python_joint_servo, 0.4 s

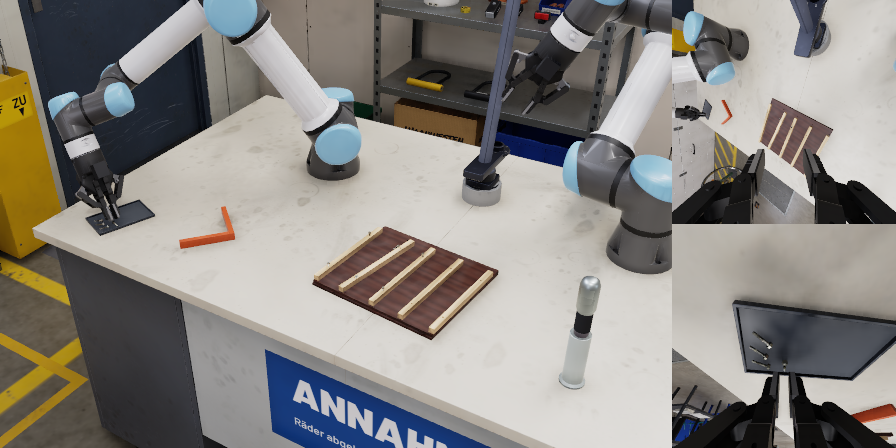R joints -52 34 92 107 68 -133, 593 -735 42, 11 47 -87, -97 22 0, 10. L joints 11 -49 120 85 63 -150, 209 143 386, 13 -48 -87, -23 84 -50, 42. Camera 1658 630 1026, -71 -46 -54, -54 84 -2
right.servo_j([-0.906, 0.592, 1.607, 1.867, 1.182, -2.318])
right.gripper.move(0.010)
left.servo_j([0.198, -0.856, 2.095, 1.491, 1.106, -2.620])
left.gripper.move(0.042)

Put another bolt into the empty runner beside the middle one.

right.servo_j([-0.924, 0.625, 1.593, 1.840, 1.150, -2.341])
left.servo_j([0.200, -0.855, 2.095, 1.492, 1.108, -2.619])
